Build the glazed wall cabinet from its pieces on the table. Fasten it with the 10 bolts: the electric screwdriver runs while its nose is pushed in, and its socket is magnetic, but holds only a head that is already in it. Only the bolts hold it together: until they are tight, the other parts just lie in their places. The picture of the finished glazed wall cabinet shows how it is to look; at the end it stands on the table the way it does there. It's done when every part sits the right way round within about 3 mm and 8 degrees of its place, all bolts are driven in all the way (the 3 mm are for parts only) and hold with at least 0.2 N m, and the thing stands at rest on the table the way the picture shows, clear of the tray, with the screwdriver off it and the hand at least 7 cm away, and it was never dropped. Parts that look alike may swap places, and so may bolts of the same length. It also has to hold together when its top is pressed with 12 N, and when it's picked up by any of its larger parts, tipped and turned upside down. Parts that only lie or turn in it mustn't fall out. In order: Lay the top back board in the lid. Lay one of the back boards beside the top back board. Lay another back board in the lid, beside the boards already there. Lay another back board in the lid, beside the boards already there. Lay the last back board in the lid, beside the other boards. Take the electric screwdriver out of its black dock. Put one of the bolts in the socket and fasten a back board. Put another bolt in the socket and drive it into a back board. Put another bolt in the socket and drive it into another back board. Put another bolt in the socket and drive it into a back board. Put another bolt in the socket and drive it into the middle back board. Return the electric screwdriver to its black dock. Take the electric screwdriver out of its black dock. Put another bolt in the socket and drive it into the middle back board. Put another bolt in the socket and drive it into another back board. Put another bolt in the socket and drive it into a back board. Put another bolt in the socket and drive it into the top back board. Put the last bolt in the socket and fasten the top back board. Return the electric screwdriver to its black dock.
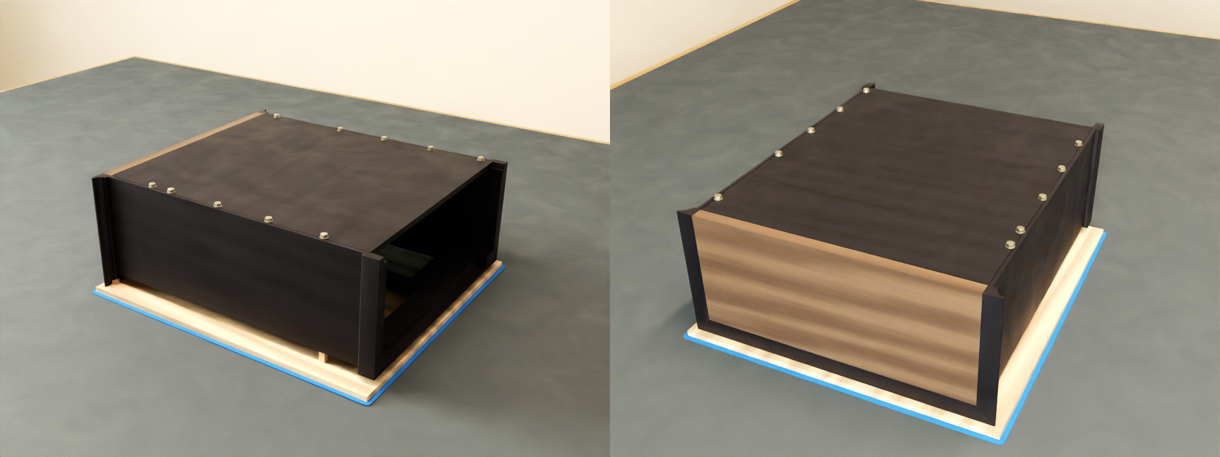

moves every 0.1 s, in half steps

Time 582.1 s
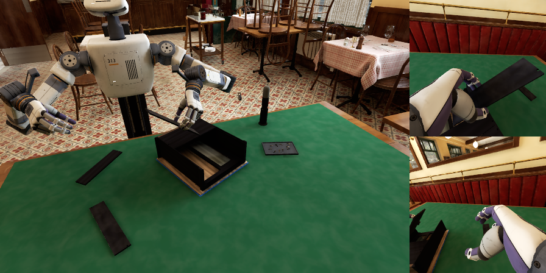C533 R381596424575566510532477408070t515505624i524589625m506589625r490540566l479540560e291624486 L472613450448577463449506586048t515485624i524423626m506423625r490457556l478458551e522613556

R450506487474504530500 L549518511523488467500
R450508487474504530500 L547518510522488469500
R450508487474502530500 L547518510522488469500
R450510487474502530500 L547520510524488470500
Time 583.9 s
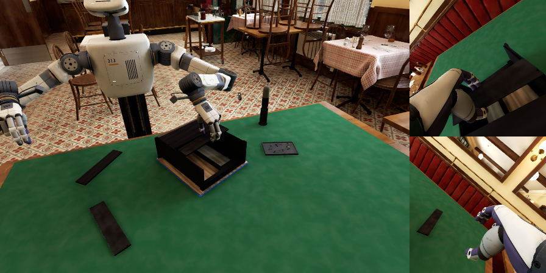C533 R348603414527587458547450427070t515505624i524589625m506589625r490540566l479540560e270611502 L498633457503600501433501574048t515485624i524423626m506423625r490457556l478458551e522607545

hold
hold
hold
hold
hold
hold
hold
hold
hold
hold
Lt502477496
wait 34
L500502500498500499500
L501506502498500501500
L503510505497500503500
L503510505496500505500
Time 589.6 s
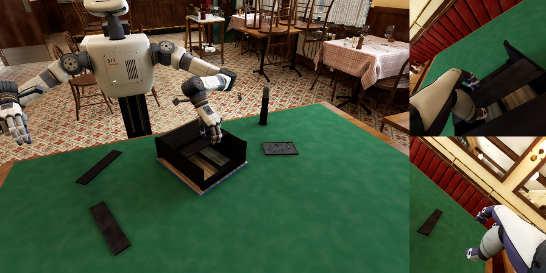C533 R348603414527587458547450427070t515505624i524589625m506589625r490540566l479540560e270611502 L499637458500600498433502574048t515485624i524423626m506422625r490457556l478458551e522608548

Li499512498
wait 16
Lt503477496
hold
hold
hold
hold
hold
hold
hold
hold
hold
hold
hold
hold
L498500499
L497500497
L495500496
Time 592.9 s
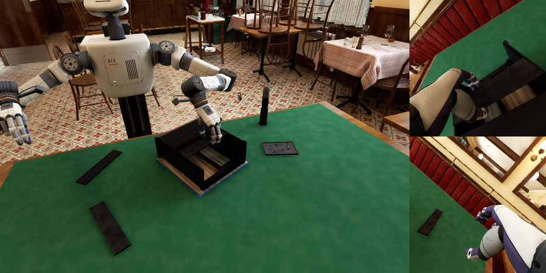C533 R348603414527587458547450427070t515505624i524589625m506589625r490540566l479540560e270611502 L498637457500600498433502574048t516485624i524423626m507423625r490457556l478458551e522608548

L497500497t502477495
hold
Lt502477496
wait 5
Lm500511497
L498502499
L498502499498502501500
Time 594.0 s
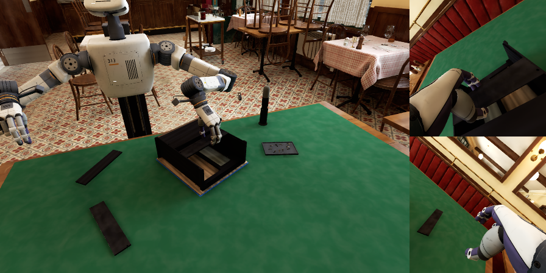C533 R348603414527587458547450427070t515505624i524589625m506589625r490540566l479540560e270611502 L498637457500600498433502574048t515485624i524423626m507423625r490457556l478458551e522608548

L498504499
L498504499497500503500t502478496i499511498m499510497
Lt501490499i499505499m500505499
Lt500501500i500499500m501500500
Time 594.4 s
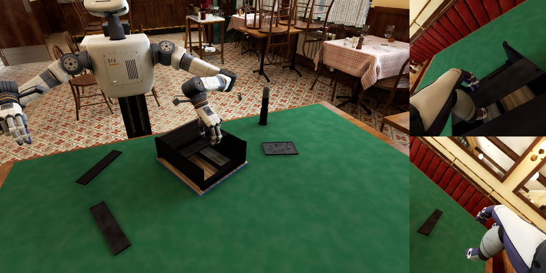C533 R348603414527587458547450427070t515505624i524589625m506589625r490540566l479540560e270611502 L498638457499600496433502574049t515486624i523422625m506422625r490457556l478458551e522609549

Lt500502500i500498500m501498500
Lt500504500i500496500m500496500
Lt501504500i500496500m500496500
hold
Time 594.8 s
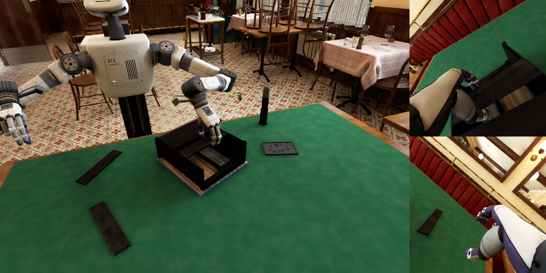C533 R348603414527587458547450427070t515505624i524589625m506589625r490540566l479540560e270611502 L498638457499600496433502574057t515490624i523418625m507418625r490457556l478458551e522609549

Lt500501500r500500503l501502502
Lm499499500r500501504l500501503
Lt500499500r500502507l501502506
Lt500499500r500501504l500501504
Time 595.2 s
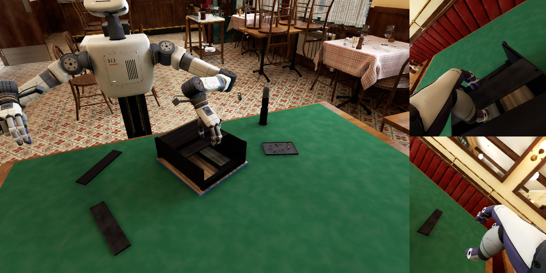C533 R348603414527587458547450427070t515505624i524589625m506589625r490540566l479540560e270611502 L498638457499600496433502574058t515490624i523417625m506417625r490459562l479460556e522609549

Lr500500504
Lr500500502l500500502
Lr500500502
Lr500500502l500500502
hold
Lr500501501
hold
L501500498502500501500
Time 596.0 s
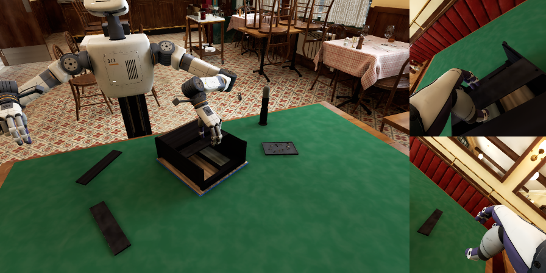C533 R348603414527587458547450427070t515505624i524589625m506589625r490540566l479540560e270611502 L498638457499600496433502574058t515490624i523417625m506417625r490460566l478460559e522609549

L497498495507500504500
L495496490512500508500
L493496488514500508500
L495496488514500508500
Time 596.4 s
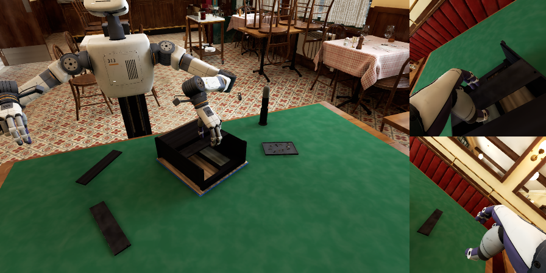C533 R348603414527587458547450427070t515505624i524589625m506589625r490540566l479540560e270611502 L497637456495600503433494574058t515490624i523417625m506417625r490460566l478460559e521608545

L495496488514500508500
L497494489514500508500
L495494488514502510500
L494494494510502507500
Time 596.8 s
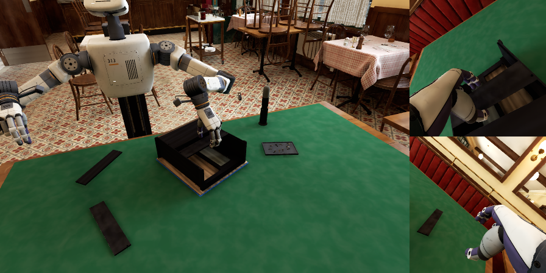C533 R348603414527587458547450427070t515505624i524589625m506589625r490540566l479540560e270611502 L496636454488599513434483573058t515490624i523417625m506417625r490460566l478460559e519608539

L492498500505500504500
L490500505504500501500
L489498507
L489498507
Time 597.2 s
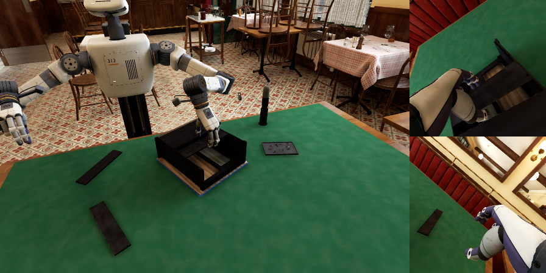C533 R348603414527587458547450427070t515505624i524589625m506589625r490540566l479540560e270611502 L494636455486598516435479573058t515490624i523417625m506417625r490460566l478460559e518608538

L491500508
L491500508
L491500508
L491500508
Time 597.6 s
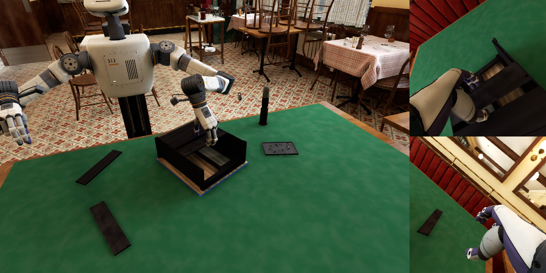C533 R348603414527587458547450427070t515505624i524589625m506589625r490540566l479540560e270611502 L492635456486598516435479573058t515490624i523417625m506416625r490460566l478460559e518608538

L491500510
L491500510
L491500510
L491500510
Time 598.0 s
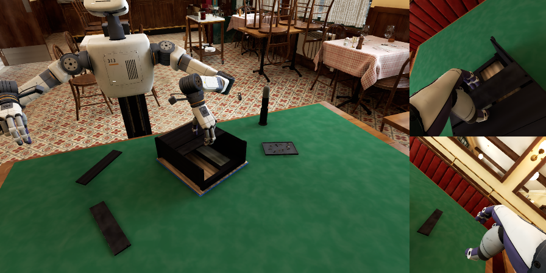C533 R348603414527587458547450427070t515505624i524589625m506589625r490540566l479540560e270611502 L490636458487598516435479573058t515490624i523417625m506416625r490460566l478460559e519608539

L491500510
L491500508
L491500508
Lm500501500
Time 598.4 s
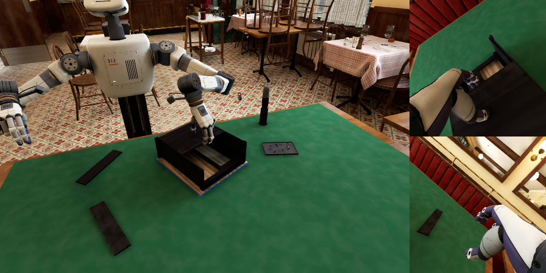C533 R348603414527587458547450427070t515505624i524589625m506589625r490540566l479540560e270611502 L489635459487598516435479573060t515490624i524415625m506415625r490460566l478460559e519609539

Li500503500m500503500
L500500500
Li500504500m501505500
Li500505500
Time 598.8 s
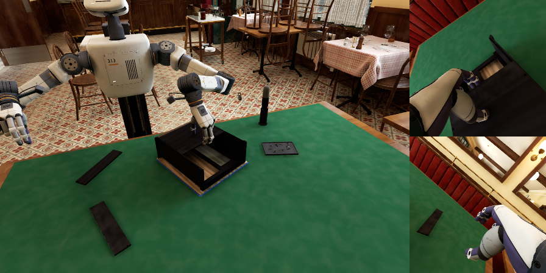C533 R348603414527587458547450427070t515505624i524589625m506589625r490540566l479540560e270611502 L489635459487598516435479573060t515490624i524415625m507415626r490460566l478460559e519609539

hold
Lm500505499
Li500505500
hold
Lm499505499
hold
hold
hold
hold
Li499505500
Lm500505500
Li499505499
hold
hold
hold
Lm500505499
Li500505500
hold
hold
hold
hold
Li499505501
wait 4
Li500505499
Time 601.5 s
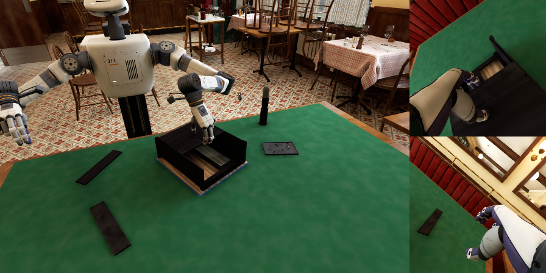C533 R349603414527587458547450427070t515505624i524589625m506589625r490540566l479540560e270611502 L489635459487598516435480573058t515490624i523417626m506417625r490460566l478460559e519609539

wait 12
Lm500505500
hold
hold
hold
hold
Lm500505499
hold
hold
hold
hold
hold
hold
hold
hold
hold
hold
Li500504500
hold
hold
hold
hold
hold
hold
hold
hold
hold
hold
Li499505500
Lm499505499
hold
hold
Lm500505499
hold
hold
Li500505500
hold
hold
hold
Lm501505499
hold
hold
hold
hold
hold
hold
Lm499505500
hold
hold
hold
Lm500505499
hold
hold
hold
hold
hold
hold
hold
L498496501i500505499
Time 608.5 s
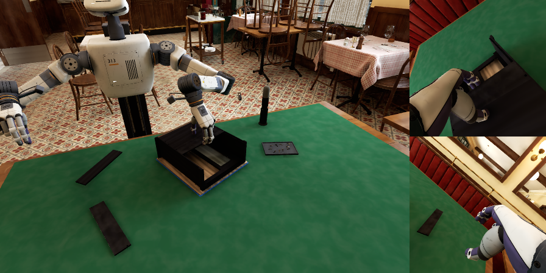C533 R349603414527587458547450427070t515505624i524589625m506589625r490540566l479540560e270611502 L489635459487598516435479573058t515490624i524417626m506417625r490460566l478460559e519609539

L502482494
L508464488
L508442488i500502500m500503500
L506430494i500497501m500497501e506460481
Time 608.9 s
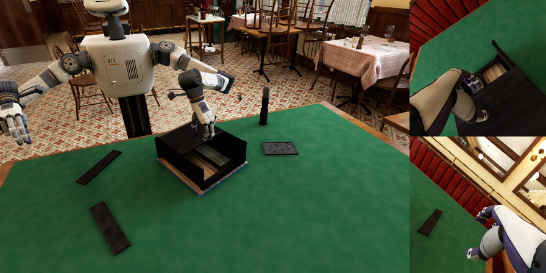C533 R348603414527587458547450427070t515505624i524589625m506589625r490540566l479540560e270611502 L490629458486598516435479573053t515490624i524422625m506422625r490460566l479460559e518606537

L503438497i500496501m500496501e510450486
L500452500e512452493
L498474501m500498500
Li500499500
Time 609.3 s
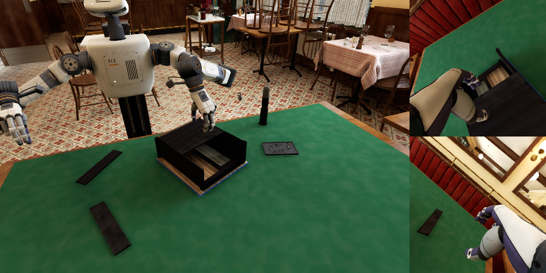C533 R348603414527587458547450427070t515505624i524589625m506589625r490540566l479540560e270611502 L490619457487598516435479573057t515490624i524418626m506418626r490460566l479460559e520598535

hold
hold
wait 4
B500500501
B500500510
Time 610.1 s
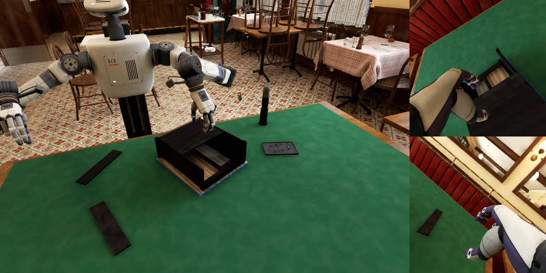C533 R349603414527587458547450427070t515505624i524589625m506589625r490540566l479540560e270611502 L491619457486598516435479573058t515490624i524417626m506417626r490460566l479460559e520598535

B500500526
B500500543
B500500556
B500500564
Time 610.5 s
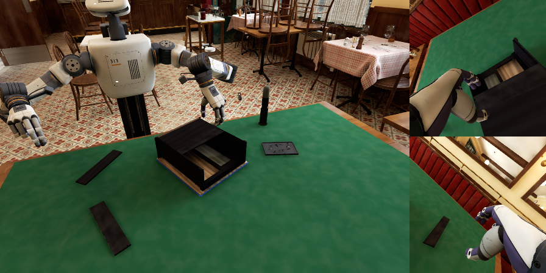C533 R367603410532587462555450433070t515505624i524589625m506589625r490540566l479540560e279611489 L503619470485598514427479565058t515490624i524417626m506417626r490460566l479460559e524598550

B500500568
L500500500 B500500567
B500500561
B500500550
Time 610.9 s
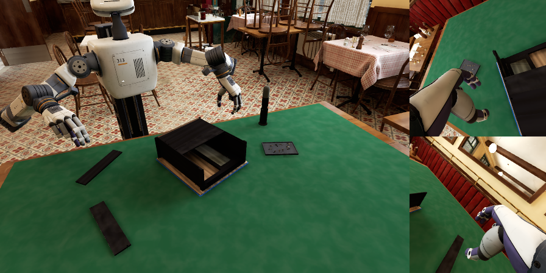C533 R400603410538587469567451445070t515505624i524589625m506589625r490540566l479540560e298611469 L521619495482598511416479549058t515490624i524417626m506417626r490460566l479460559e526598578

B500500535
B500500518
hold
hold
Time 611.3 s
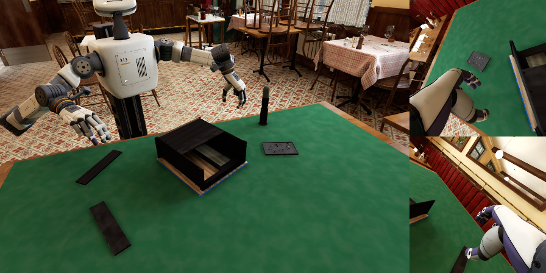C533 R411603411540587471571450450070t515505624i524589625m506589625r490540566l479540560e305611463 L526619504481598509412479544058t515490624i524417626m506417626r490460566l479460559e525598587

hold
hold
hold
hold
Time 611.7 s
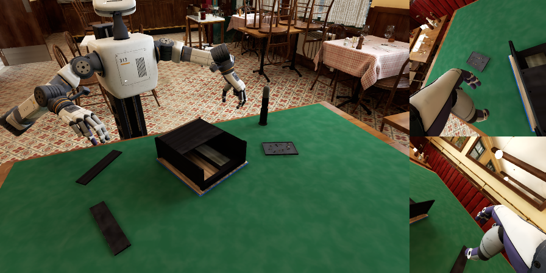C533 R410603411541587471571450449070t515505624i524589625m506589625r490540566l479540560e305611463 L526619504482598510412479544058t515490624i524417626m506417626r490460566l479460559e525598587

hold
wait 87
Rt500502500i500498500m500498500
R502510494501510502500t500505500i500497500 L501498502499504498500
R504522487505522506500t500515499i500493500m500493499r500500497l500500498 L505494506496508493500
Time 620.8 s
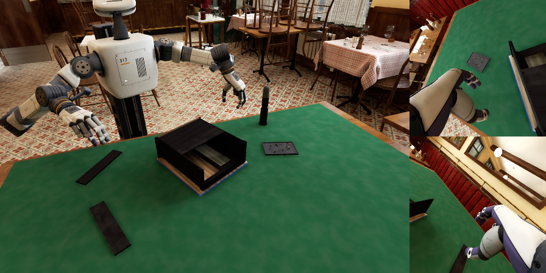C533 R410604410538587470569451446065t515508624i524587625m506587625r490540566l479540560e306612463 L526619504483598509413480545058t515490624i524417626m506417626r490460566l479460559e525598587

R506532481506532506500t501525497i499488499m500488498 L508490509495510490500
R507534477508536507500t500497500i500501500m500500501r500500501l500499500 L509488511493512489500
R508536473508538507500m500504501r500500502 L509488511491514489500
R506536473508538509500 L509488511491514487500
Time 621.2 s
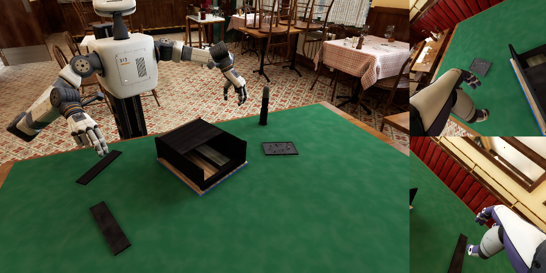C533 R411611405527591468555458428060t515511624i523585625m506585626r490540566l479539559e314617460 L528617506491599505416490554058t515490624i524417626m506417626r490460566l479460559e525597592

R506536473508538509500l500500501 L509488511491514487500
R506536475508538507500 L509488511491514487500
R506538475509538505500 L509488511491512489500
R506538475509538505500 L509488511491512489500
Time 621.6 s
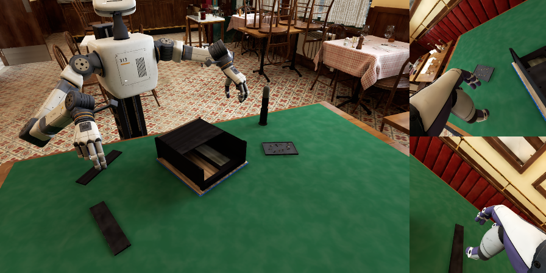C533 R412619400514594468536465414064t515508624i524586625m506586625r490540566l479539560e325622457 L530614508500600500421500561058t515490624i524417626m506417626r490460566l479460559e526596599

R506538475509538505500 L509488511491514489500
R506538475510538503500 L511488512491514489500
R506540475510538503500 L510488514490514491500
R504540474511538504500 L509488513488514490500
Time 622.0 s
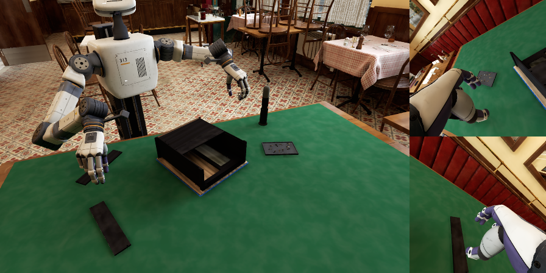C533 R413627395504596472512472405064t515508624i524586625m506586625r490540566l479539560e336626456 L533612510508599493428510568058t515490624i524417626m506417626r490460566l479460559e525595607

R504536472510536501500 L509488513488514490500
R506536473510536501500 L511490512488514490500
R506538473510538501500 L511490512488514490500
R506538475511538499500 L511490512488514490500
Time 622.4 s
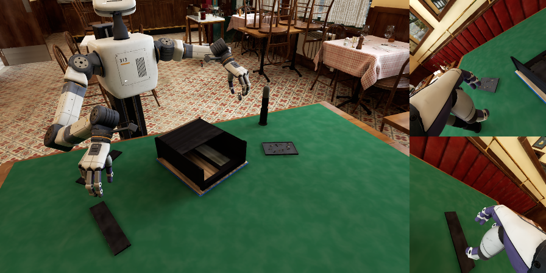C533 R413634389498598480487480403064t515508624i524586625m506586625r490540566l479539560e348628455 L535609512514598484436521574058t515490624i524417626m506417626r490460566l479460559e523594616

R504536474511538499500 L510490514488512490500
R504536474509538499500 L509488513488514490500
R504536474509538497500 L511488512488514492500
R502538473509538497500 L514490510488514492500
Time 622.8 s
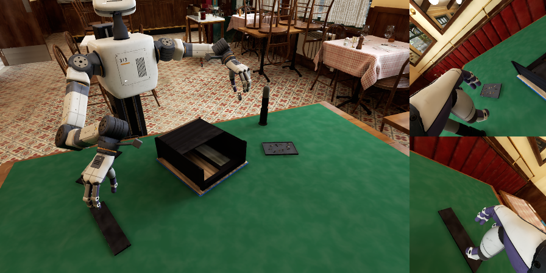C533 R414642384495599488462487409064t515508624i524586625m506586625r490540566l479539560e359628455 L537607514518595475445531577058t515490624i524417626m506417626r490460566l479460559e521591625

R502538473510536495500 L513492512488512492500
R502538473510536495500 L510490514488514492500
R502536473508538494500 L510488514488514492500
R502536471508538494500 L510490514485514493500
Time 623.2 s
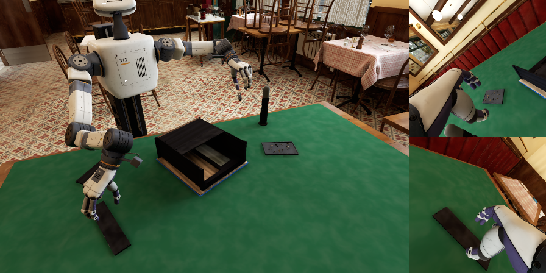C533 R414649379497600496439495421064t515508624i524586625m506586625r490540566l479539560e369626454 L540605516521592465454540579058t515490624i524417626m506417626r490460566l479460559e518587633

R502540471506536494500 L511492512487514494500
R504542474506534494500 L511492512487512494500
R501542482506526495500 L512490510489510495500
R500540492502514499500 L510492509491508495500
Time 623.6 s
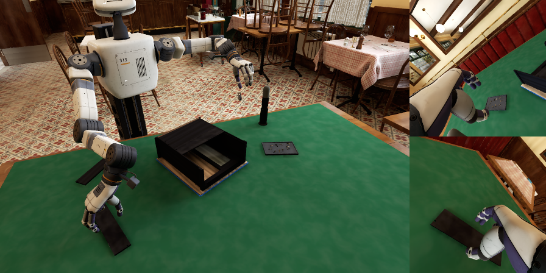C533 R415658375500600501424501435064t515508624i524586625m506586625r490540566l479539560e379621454 L542603518521588456462548579058t515490624i524417626m506417626r490460566l479460559e514583640

R501530498 L506494506495506496500
L501498502
hold
R500500500
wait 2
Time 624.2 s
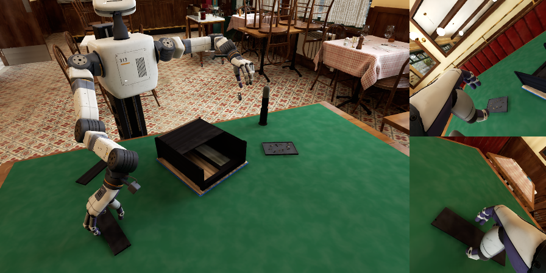C533 R415660375500600501423500436064t515508624i524586625m506586625r490540566l479539560e380621454 L542602519521587455465550579058t515490624i524417626m506417626r490460566l479460559e513581642

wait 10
R498504501
R498510501
R498514501498500499500
R498514499
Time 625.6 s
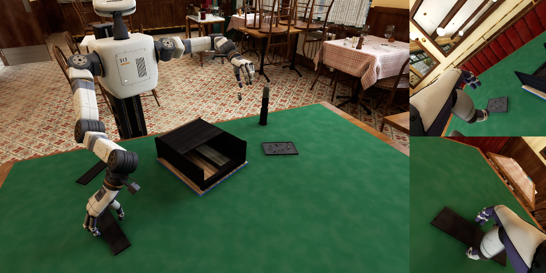C533 R415662375500600500423500436064t515508624i524586625m506586625r490540566l479539560e380622455 L542602519521587455465550579058t515490624i524417626m506417626r490460566l479460559e513581642

R498512499
R498512499
R498512501
R499512502
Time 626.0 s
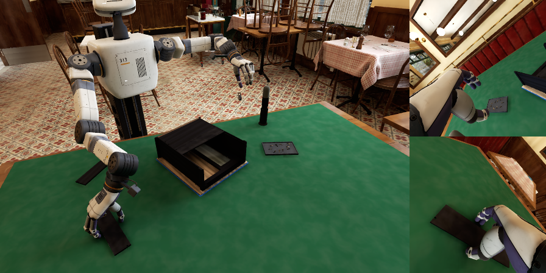C533 R414664375500600500423500436064t515508624i524586625m506586625r490540566l479539560e379623455 L542602519521587455465550579058t515490624i524417626m506417626r490460566l479460559e513581642

R500512500
R500500500
hold
hold
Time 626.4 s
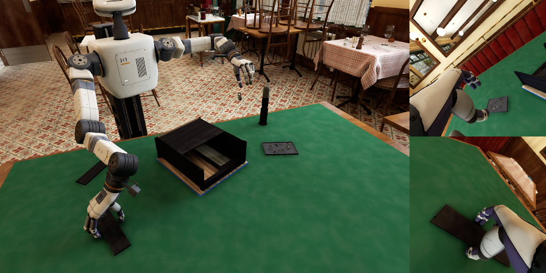C533 R414665375500600500423500436064t515508624i524586625m506586625r490540566l479539560e379623455 L542602519521587455465550579058t515490624i524417626m506417626r490460566l479460559e513581642

hold
Rm500501500
hold
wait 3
Rt500505500i500495500m500495500
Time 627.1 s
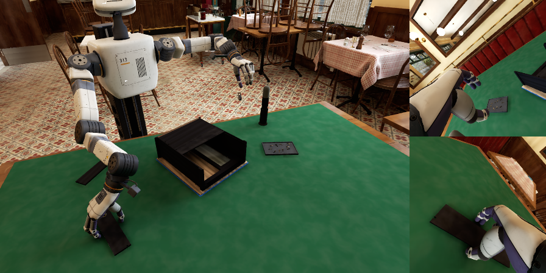C533 R414665375500600500423500436064t515507624i524586625m506586625r490540566l479539560e379623455 L542602519521587455465550579058t515490624i524417626m506417626r490460566l479460559e513581642

hold
Rt500505500i500495500
Rt500504500i500495500m500495500
Rt500504500i500495500m500495500
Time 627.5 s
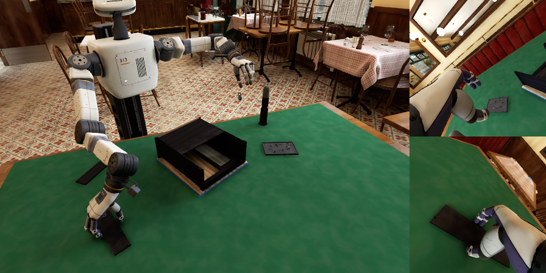C533 R414665375500600500423500436053t515513624i524580625m506581625r490540566l479539560e379623455 L542602519521587455465550579058t515490624i524417626m506417626r490460566l479460559e513581642

Rt500504500i500495500m500495500
Rt500499500i500495500m500495500
Rt500504500i500498500m500499500
Rt500508499i500497499m500498499r500500499l500501499
Rt500510499m500498499r500500498l500500498
